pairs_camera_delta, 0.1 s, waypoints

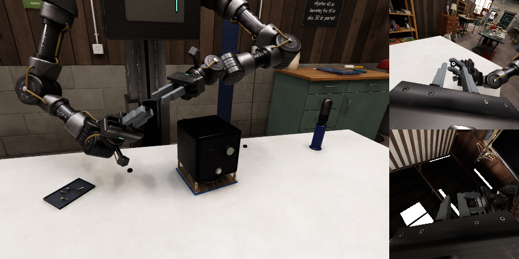R -131 -45 586, 76 -45 -47, 60 22 77, 17. L -92 -88 609, -69 50 -53, -71 -29 64, 34. Base. Camera 447, 2 -92 -40

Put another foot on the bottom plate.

R: position x=-1 y=+0 z=+0 rotation rx=-0.1 ry=+0.0 rz=+0.0 grip=-17 | L: position x=-11 y=+8 z=-9 rotation rx=+0.2 ry=+0.0 rz=-0.2 | base forward=+0 left=+0 turn_left=+0.1
